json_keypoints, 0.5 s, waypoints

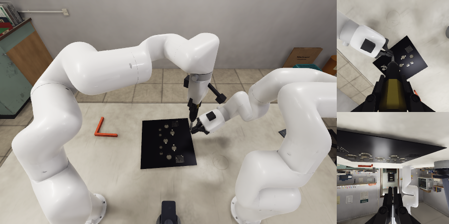R 400 -134 119, -32 87 -37, -94 -35 0, 2. L 390 -111 317, 0 0 -100, -83 56 0, 33. Camera -82 0 806, 66 0 -75, 0 -100 0
{"right": {"points": [439.0, -238.8, 163.2, 410.7, -130.5, 118.6, 390.1, -138.1, 118.6]}, "left": {"points": [390.5, -110.5, 437.3, 368.3, -96.2, 317.3, 412.2, -125.8, 317.3]}}

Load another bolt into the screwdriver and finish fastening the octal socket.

{"right": {"points": [437.6, -238.7, 165.6, 409.0, -130.9, 120.0, 390.3, -137.8, 119.8]}, "left": {"points": [389.7, -110.1, 438.2, 381.1, -105.0, 318.2, 397.8, -116.2, 318.2]}}
